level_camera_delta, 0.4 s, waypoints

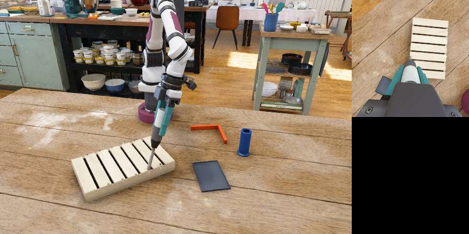R -53 432 730, -27 95 -16, -50 0 86, 35. Camera 1376, 0 47 88, 100 0 0

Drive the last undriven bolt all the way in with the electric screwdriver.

R518504511493500512466
